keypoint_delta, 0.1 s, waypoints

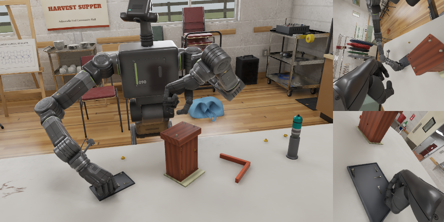R -252 656 765, 11 99 -5, 93 -12 -36, 0, tips 18 39 104, 19 55 106, 6 43 70, -10 40 62, -21 40 56. L 6 353 778, -28 86 -43, 84 1 -54, 3, tips 18 -34 106, 18 -60 108, 6 -44 74, -10 -40 66, -22 -39 60. Base. Camera 654, -2 40 92, 100 5 0

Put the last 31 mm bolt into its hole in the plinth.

R500504500496501502504499498t500502500i500498500m500500497r500500497l500500498 L501500500495500503503500498t500500500i500501500m500500500r500500500l500500500 B500500500
